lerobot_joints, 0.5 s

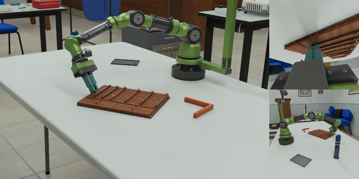R joints 13 68 6 44 -3 101 30, 559 21 42, -13 59 -80, -98 -21 0, 6. Camera 1341 1396 598, -55 -76 -33, -81 58 2
{"j1.pos": 12.7, "j2.pos": 68.2, "j3.pos": 6.4, "j4.pos": 43.7, "j5.pos": -3.4, "j6.pos": 101.3, "j7.pos": 29.6, "grip.pos": 7}

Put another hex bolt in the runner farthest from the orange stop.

{"j1.pos": 12.9, "j2.pos": 68.7, "j3.pos": 6.4, "j4.pos": 43.8, "j5.pos": -3.3, "j6.pos": 100.7, "j7.pos": 29.5, "grip.pos": 0}
